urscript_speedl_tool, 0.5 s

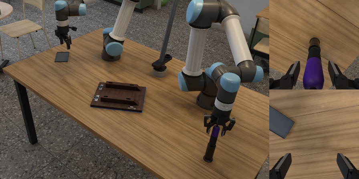R -436 915 1755, 0 100 1, 64 0 -77, 85. L 408 913 958, -1 100 0, 98 1 -17, 56. Camera 1866, 2 59 81, 100 -4 0

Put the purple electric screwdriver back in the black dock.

speedl(in_tool([0.000, 0.000, 0.000, 0.00, 0.00, 0.00]), a=5) # right
rq_move(0) # right
speedl(in_tool([0.000, -0.004, -0.130, 0.00, 0.00, 0.00]), a=5) # left
rq_move(43) # left
